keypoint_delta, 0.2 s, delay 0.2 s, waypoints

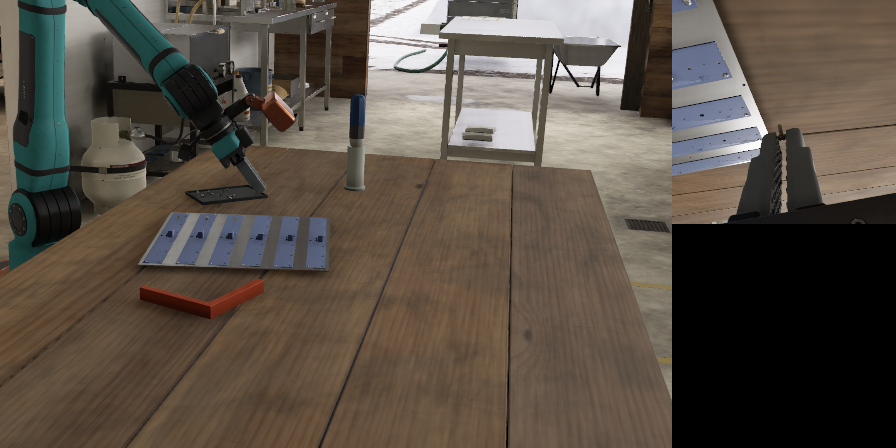R -136 440 1720, 58 81 5, -6 -1 100, 6. Base. Camera 502, 1 29 96, 100 -3 0

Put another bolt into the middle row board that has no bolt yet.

R500526436532471506533471495 B500500500
